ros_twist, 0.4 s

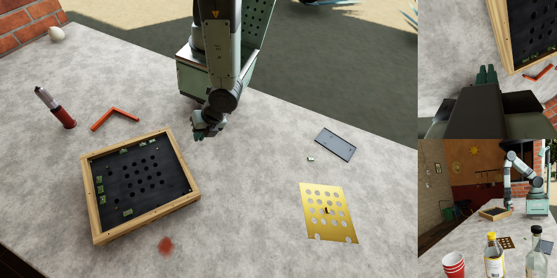R 286 74 113, 6 -28 -96, 67 -70 25, 6. Camera 604 231 644, -51 -19 -84, -44 89 6

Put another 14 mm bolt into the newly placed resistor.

twist: {linear: {x: 0.096, y: -0.205, z: -0.020}, angular: {x: 0.23, y: 0.29, z: 0.22}}
gripper: {position: 0.000}
